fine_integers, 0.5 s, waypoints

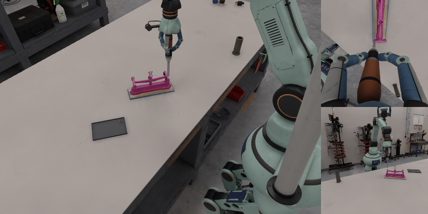R 511 -85 242, -2 3 -100, 38 -92 -3, 22, tips 0 -25 144, 15 8 142, -14 7 142. Base. Camera -14 659 836, 42 -54 -73, -79 -61 -1
51054,-8501,24229,-30542,-6019,159,2238,0,-2474,14417,1507,750,14234,-1438,701,14186,0,0,0

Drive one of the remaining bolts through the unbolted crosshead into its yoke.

51039,-8518,23831,-30537,-6020,151,651,-100,417,12814,-392,-750,12740,751,-1110,12389,15,-2,1
